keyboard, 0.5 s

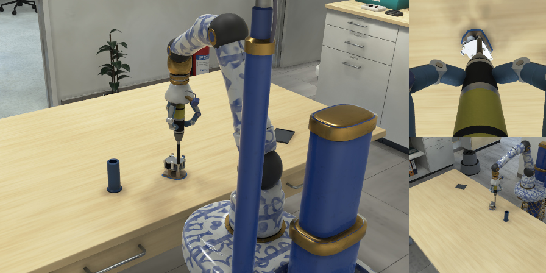R -61 694 1515, 0 100 0, -100 0 -9, 29, tips 0 -22 132, 23 12 132, -17 11 132. Base. Camera 884, 1 43 90, 100 -3 0

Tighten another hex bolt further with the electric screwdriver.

> f16 s1 x15 index 0 0 -1 middle -1 0 1
